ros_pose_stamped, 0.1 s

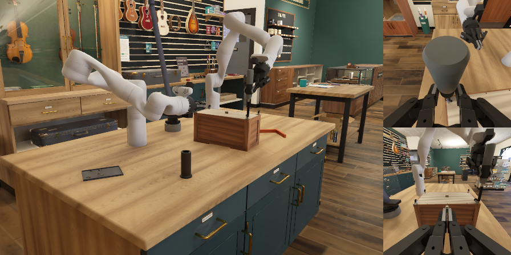R 413 -253 240, -9 99 -11, 100 9 0, 2. L 544 -50 304, 0 -77 -64, -100 0 0, 30. Camera 1226 -1304 464, -62 75 -24, 77 64 1
right_pose: {position: {x: 0.4128, y: -0.2532, z: 0.2400}, orientation: {x: -0.503, y: -0.549, z: -0.452, w: 0.492}}
right_gripper: {position: 0.0018}
left_pose: {position: {x: 0.5438, y: -0.0495, z: 0.3035}, orientation: {x: 0.639, y: -0.641, z: 0.300, w: 0.301}}
left_gripper: {position: 0.0301}

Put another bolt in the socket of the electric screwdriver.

right_gripper: {position: 0.0000}
left_pose: {position: {x: 0.5461, y: -0.0504, z: 0.3030}, orientation: {x: 0.639, y: -0.641, z: 0.300, w: 0.301}}
left_gripper: {position: 0.0000}
